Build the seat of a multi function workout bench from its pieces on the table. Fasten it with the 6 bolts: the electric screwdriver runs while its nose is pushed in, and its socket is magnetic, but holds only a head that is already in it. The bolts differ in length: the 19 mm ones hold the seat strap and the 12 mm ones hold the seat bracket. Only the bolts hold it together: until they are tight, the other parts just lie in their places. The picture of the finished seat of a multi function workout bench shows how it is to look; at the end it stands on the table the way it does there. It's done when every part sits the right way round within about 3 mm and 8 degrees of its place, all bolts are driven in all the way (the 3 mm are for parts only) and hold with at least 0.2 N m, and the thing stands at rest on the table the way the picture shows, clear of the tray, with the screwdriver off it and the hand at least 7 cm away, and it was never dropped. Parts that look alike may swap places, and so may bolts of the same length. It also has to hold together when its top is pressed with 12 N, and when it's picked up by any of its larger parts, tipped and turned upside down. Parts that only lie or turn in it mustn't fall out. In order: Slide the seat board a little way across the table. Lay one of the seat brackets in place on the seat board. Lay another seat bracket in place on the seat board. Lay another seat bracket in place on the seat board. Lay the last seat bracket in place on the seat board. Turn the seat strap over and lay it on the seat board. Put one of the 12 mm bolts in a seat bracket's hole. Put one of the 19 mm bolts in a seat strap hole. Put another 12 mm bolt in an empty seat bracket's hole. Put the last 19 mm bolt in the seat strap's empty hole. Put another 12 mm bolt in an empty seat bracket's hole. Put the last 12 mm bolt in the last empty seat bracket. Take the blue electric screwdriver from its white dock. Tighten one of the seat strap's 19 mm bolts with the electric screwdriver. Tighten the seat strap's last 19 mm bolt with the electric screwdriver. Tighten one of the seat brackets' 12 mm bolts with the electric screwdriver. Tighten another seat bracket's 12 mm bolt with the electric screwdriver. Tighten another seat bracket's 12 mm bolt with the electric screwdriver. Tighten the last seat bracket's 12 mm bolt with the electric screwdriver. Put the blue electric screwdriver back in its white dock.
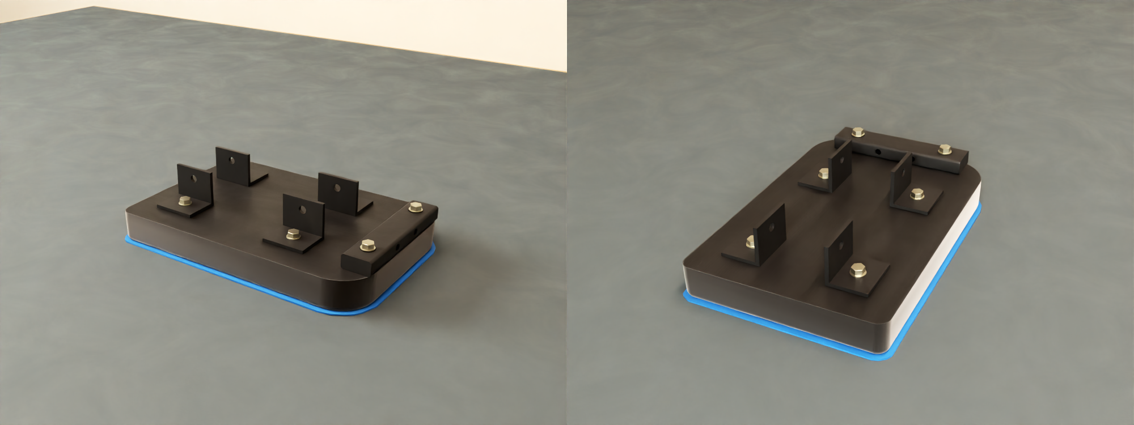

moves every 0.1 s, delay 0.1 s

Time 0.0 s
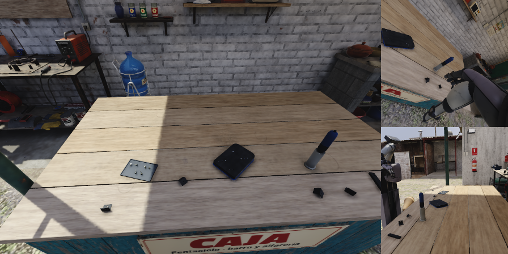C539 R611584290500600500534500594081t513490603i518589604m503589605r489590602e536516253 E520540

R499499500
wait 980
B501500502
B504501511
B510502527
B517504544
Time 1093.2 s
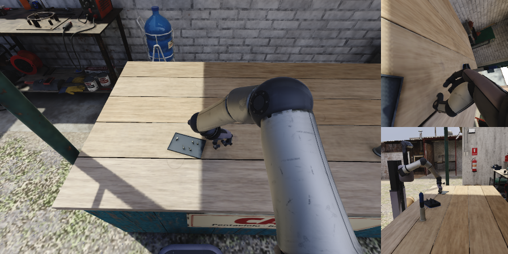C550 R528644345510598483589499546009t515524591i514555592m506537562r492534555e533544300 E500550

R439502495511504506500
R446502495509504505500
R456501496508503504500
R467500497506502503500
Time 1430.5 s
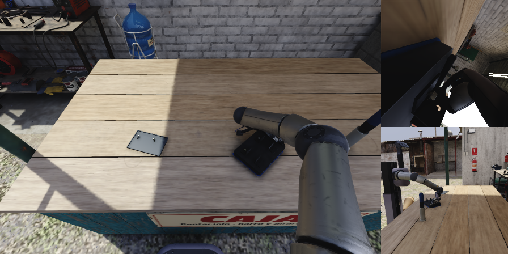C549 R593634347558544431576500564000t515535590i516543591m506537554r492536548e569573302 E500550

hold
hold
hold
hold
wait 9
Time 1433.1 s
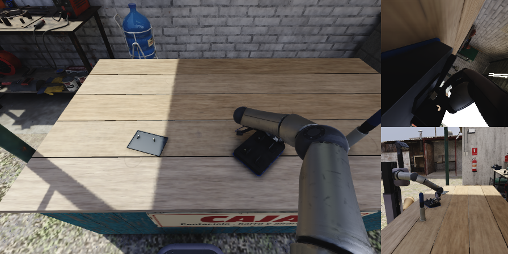C549 R593634347558544431576500564000t515535590i516543591m506537554r492536548e569573302 E500550

hold
hold
hold
hold
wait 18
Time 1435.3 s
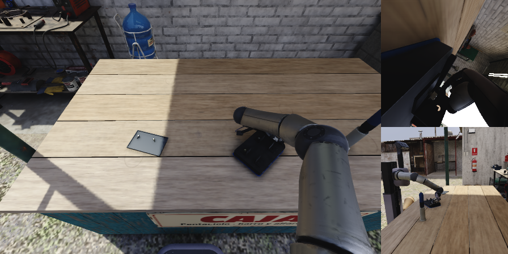C549 R593634347558544431576500564000t515535590i516543591m506537554r492536548e569573302 E500550

hold
hold
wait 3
Rt500500499i500501500m500500502r500499502
Rt500494500i499507501m499500505r500499504
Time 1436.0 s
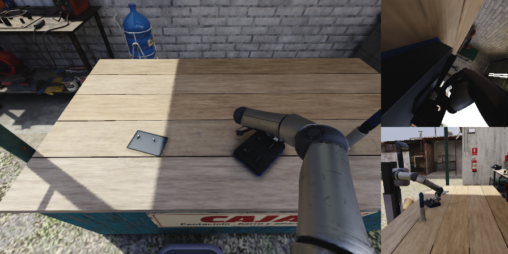C549 R593634347558544431576500564000t515535590i516543591m506537554r492536548e569573302 E500550

Rt500490502i499511501r500499505
Rt500491501r500499505
Rt500494500m500500502r500499504
Rm500499504
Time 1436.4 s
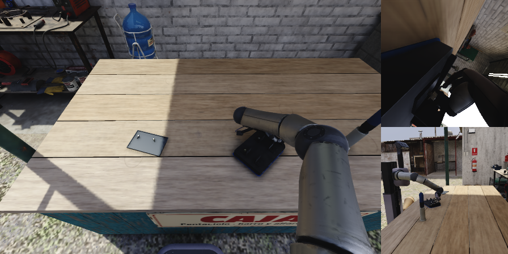C549 R593634347558544431576500564006t515527591i515553592m505537559r492534553e569573302 E500550

hold
R499497499501500501500t500497500
R497491500504500503500
R496485502508500507500
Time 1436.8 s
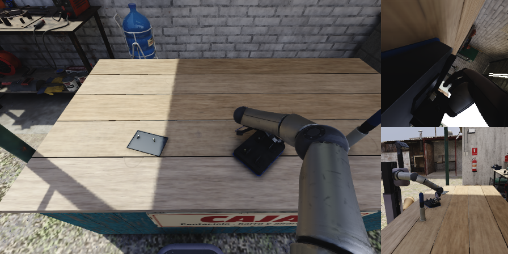C549 R593633347558544431577500564008t514525590i515555592m505536563r492534555e569572301 E500550

R496480502512500510500t500499500
R497481501514500511500t500501500
R499486500510500508500
R499492499
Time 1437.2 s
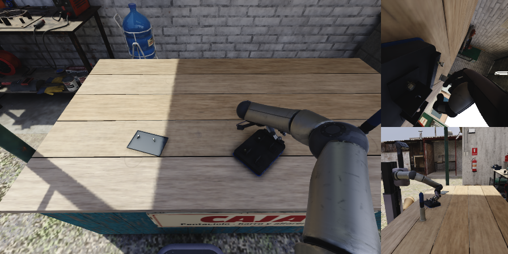C549 R592629348553558438576500565009t514523590i515555592m505536563r492534555e576566297 E500550

hold
hold
hold
hold
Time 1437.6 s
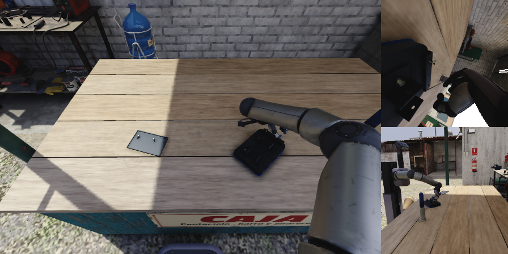C549 R592628348551561440577500564009t514524590i515555592m505536563r492534555e576565297 E500550

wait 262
R500494500501502501500
R500487500503504502500
R501485501507511505500
R503489500512520508500
R504495499518528510500
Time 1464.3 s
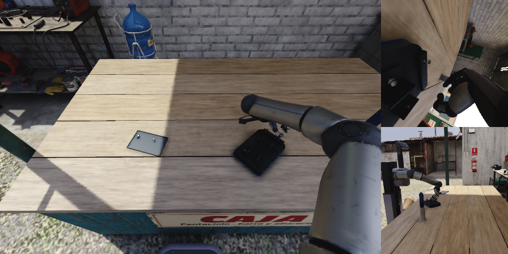C549 R592625349547564439579500561009t514524590i515555592m505536563r492534555e577564296 E500550

R505497499522533511500
R505499499525535509500
R505499499526536507500
R505500498526536504500
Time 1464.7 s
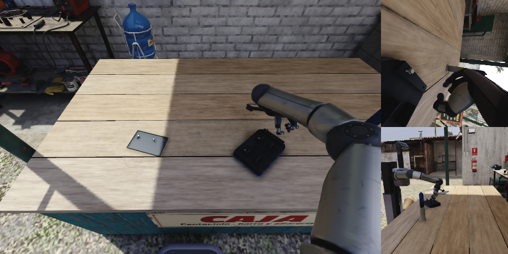C549 R592625349515583447597499526009t514524590i515555592m505536563r492534555e579564295 E500550

R505500498526536502500
R504500498526535499500
R503501498525533497500
R502501497522529495500
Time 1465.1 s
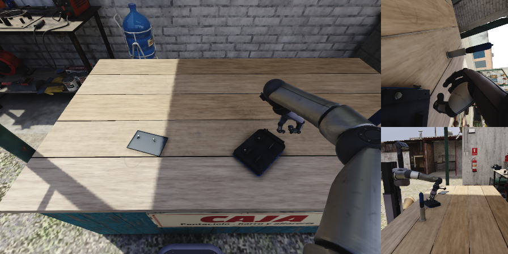C549 R593625349497595468600499490009t514524590i515555592m505536563r492534555e582564293 E500550

R501500497518525495500
R501500498513519495500
R500500498510514496500
R500500499507510497500
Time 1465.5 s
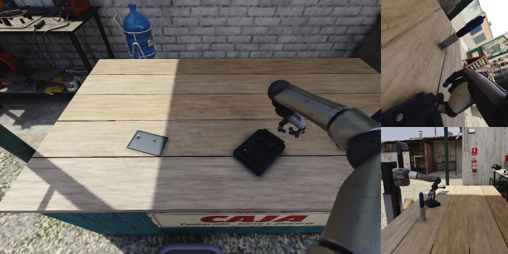C549 R594626349497600491592500461009t514524590i515555592m505536563r492534555e585564290 E500550

R500500499505508498500
R500499500503506498500e501504500
R499499500502504498500
R499499500502502499500
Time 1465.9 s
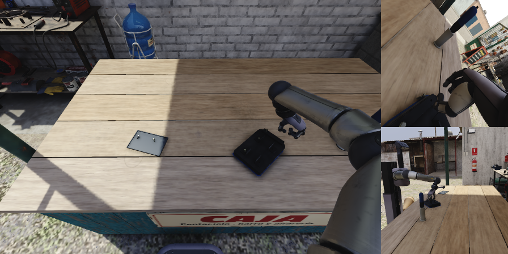C549 R594627350499600499587500451009t514524590i515555592m505536563r492534555e586565290 E500550

R499499499
hold
hold
hold
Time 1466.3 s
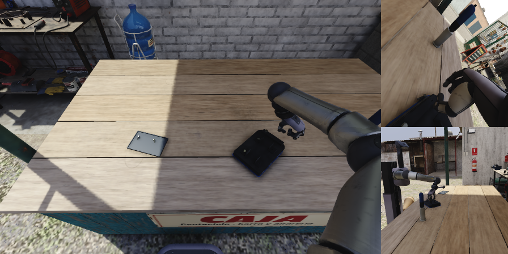C549 R594628350500600500586500450009t514524590i515555592m505536563r492534555e586566289 E500550

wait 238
Rt500502499i499498502
Rt501505495i499496508
Rt502511486i499489512
Rt503511482i500487509
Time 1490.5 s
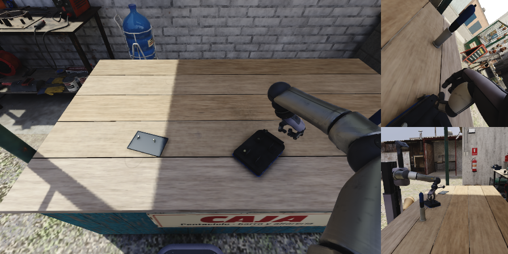C549 R594627350500600500586500450002t515530585i514551602m505536563r492534555e586566289 E500550

Rt502507484
Rt501502492
Rt500501495
hold
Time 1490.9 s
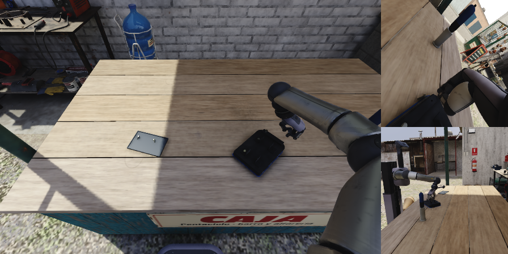C549 R594627350500600500586500450000t517537570i514541605m505536563r492534555e586566289 E500550

hold
Rt501500499
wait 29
R499500500500497500500
R499502501501489502500
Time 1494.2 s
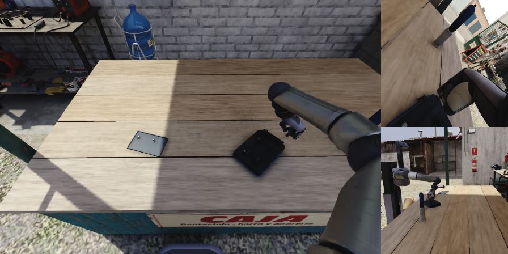C549 R594628350500600500587500450000t518537568i514541605m505536563r492534555e586566289 E500550

R498504502502479505500
R497505504503469508500
R496506505503462510500
R496507506502459511500
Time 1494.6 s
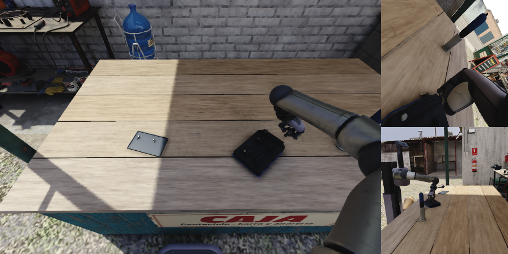C549 R594629351492600501597508478000t518537568i514541605m505536563r492534555e591565284 E500550

R496507506501458511500e519505478
R496508506499458511500
R496508507498459511500
R497507507497461510500
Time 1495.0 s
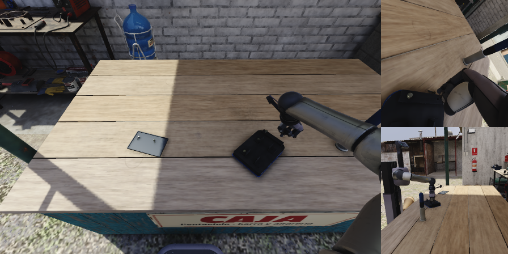C550 R593633353481598494595520525000t518537568i514541605m505536563r492534555e597567278 E500550

R497506507497465509500
R497505506497470507500
R497504505498477506500
R497503503498482504500
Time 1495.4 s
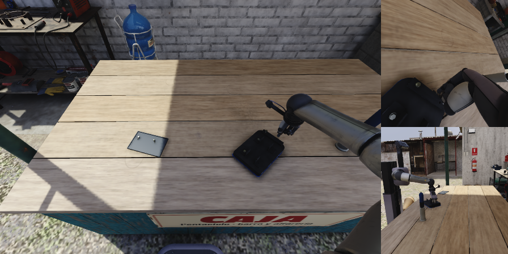C550 R592636355476595482577530556000t518537568i514541605m505536563r492534555e598568277 E500550

R497502502498487503500
R498501501499491502500
R498500501499493501500
R499500500499495501500
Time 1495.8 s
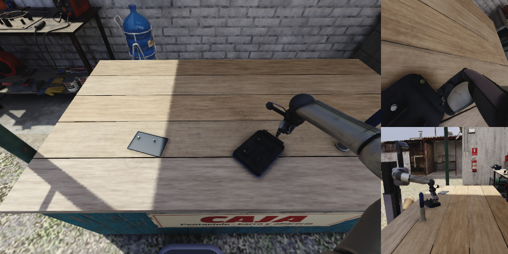C550 R591636355476594477569533564000t518537568i514541605m505536563r492534555e598569277 E500550

R499499500
R499499500500498500500
hold
hold
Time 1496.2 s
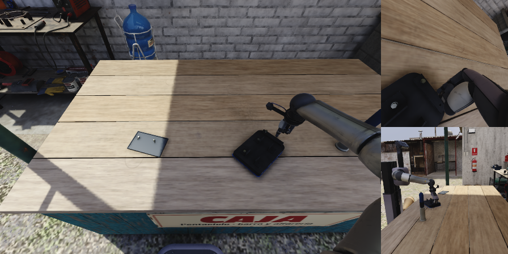C550 R591636356476594476566534567000t518537568i514541605m505536563r492534555e597569277 E500550

R500499499500500500500
hold
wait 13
R499503500
R499510500e499507502
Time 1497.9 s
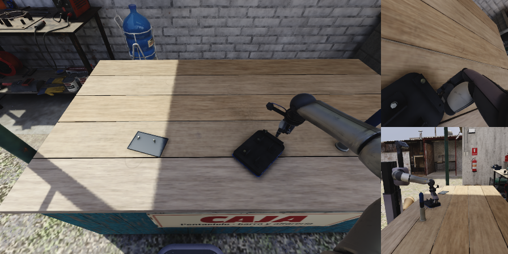C550 R591636355476594476566534567000t518537568i514541605m505536563r492534555e597569277 E500550

R500515500
R500518499
R502515497
R504511494
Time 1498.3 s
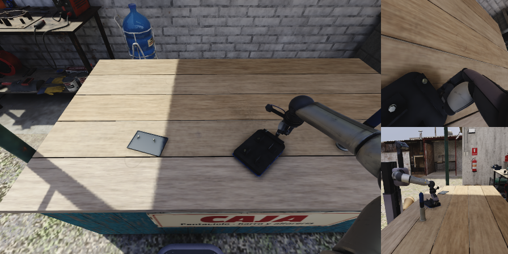C549 R591640356476594476567534566000t518537568i514541605m505536563r492534555e596569278 E500550

R506506491
R507503489
R509502488t499500500
R510502488
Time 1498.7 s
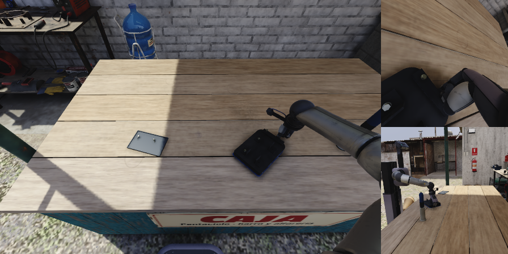C549 R593641354476594476567534566000t518537567i514541605m505536563r492534555e598570276 E500550

R510502487
R510502487
R509502486
R509502487t499501500
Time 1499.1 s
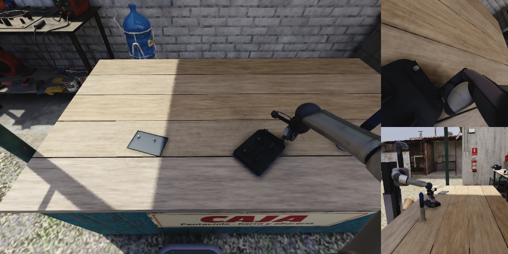C549 R596641351476594476567534566000t518537567i514541605m505536563r492534555e600570273 E500550

R509502487
R509502487
R509500488
R509500488t501500500
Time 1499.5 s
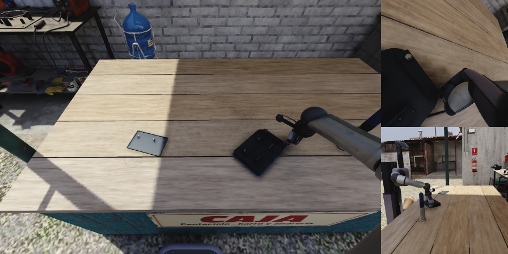C549 R600642346476594476567534566000t517538567i515539604m505536563r492534555e602570268 E500550

R509498489
R507496490
R504490494
R500483498
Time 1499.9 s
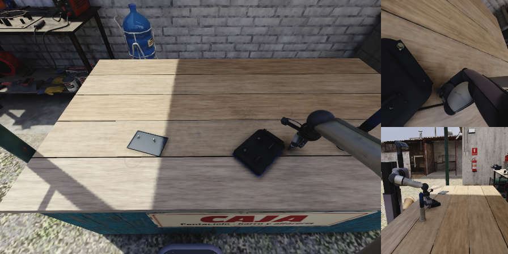C549 R602642343476594476567534566000t518537567i514540605m505536563r492534555e603570265 E500550

R498480500502500497500
R499481499506500494500
R501486496510500489500
R502492492514500486500
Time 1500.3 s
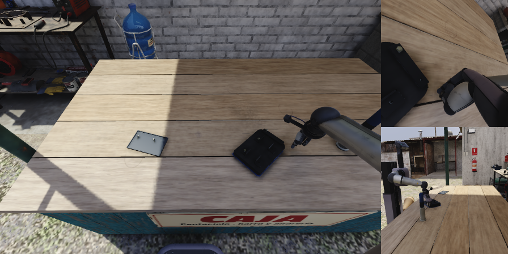C549 R603636343480596479568529567000t518537567i514540605m505536563r492534555e605569261 E500550

R502496490515500485500
R502498490516500485500
R501498493512500489500
R500498496507500493500
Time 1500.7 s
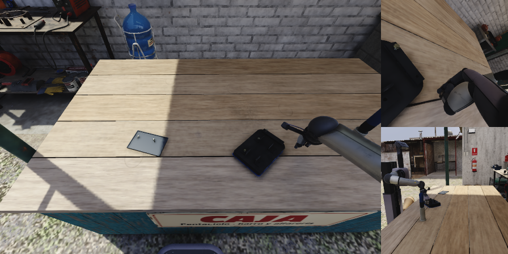C549 R604635340496600496571506570000t518537567i514540605m505536563r492534555e607572253 E500550

R499499498503500497500
hold
hold
hold
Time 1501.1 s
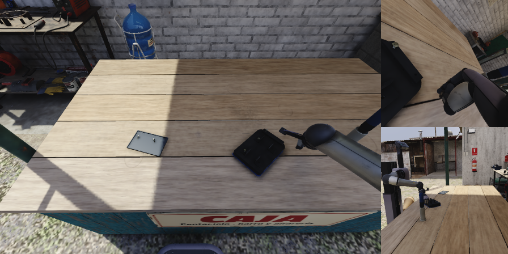C549 R605634340500600500571500570000t518537567i514540605m505536563r492534555e607572252 E500550

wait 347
Rt500500502i500502501
Rt499498515i498514503
Rt497484532i498532503
Rt496464533i499542499
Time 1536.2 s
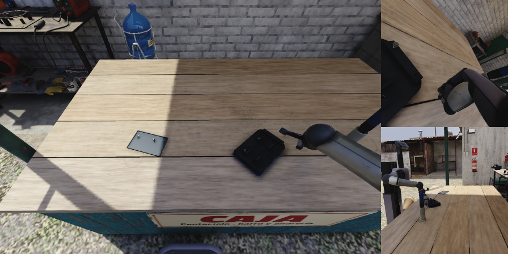C549 R605634340500600500571500570000t517535584i513554608m505536563r492534555e607572252 E500550

Rt496456520i500535496
hold
hold
Rt500494498
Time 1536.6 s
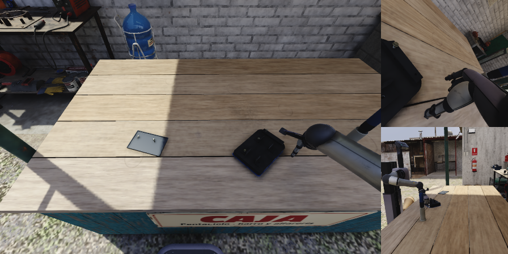C549 R605634340500600500571500570058t513492604i513588604m505536563r492534555e607572252 E500550

Rt500497499
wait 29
Rt500506501i500498501
R498498500500507500500t500510499i500491500
R497496501500516500500t500514494i500489497
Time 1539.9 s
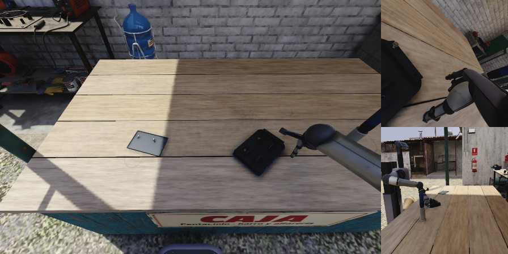C549 R605634340500600500572500569053t513495604i513585605m505536563r492534555e607572252 E500550

R495495503500527500500t500514488i500488491
R493494504500535500500t500511488i500489487
R492493505500540500500t501511492i501490490e487492538
R491493505499543499500t501510497i501490496
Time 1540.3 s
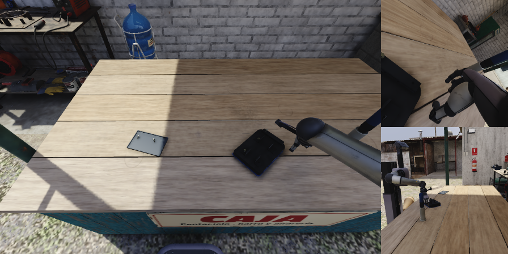C549 R603633341500600500592500540029t513511592i513568592m505536563r492534555e605569261 E500550

R492492504499543499500t501511499i501490499
R492491504499543499500t500506500i500495500e481496538
R492490503500540499500t500500499i500499499m500500498r500500499
R492491502500537500500t500501499i500498499m500500497r500500497
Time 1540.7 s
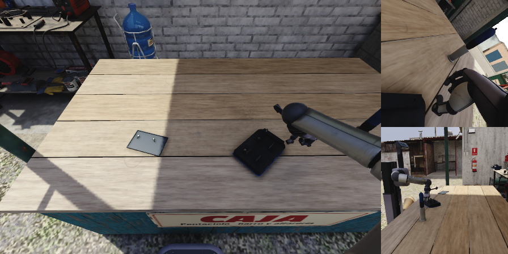C549 R601630342500600500600500493016t514520591i514561591m505536562r492534555e599567274 E500550

R493493502500532500500t500502499i500497499
R494494502500526500500t500503499i500496499m500500497r500500498
R495495502500519500500t501504499i501496499r500500498
R496496502500514500500m500500497r500500498
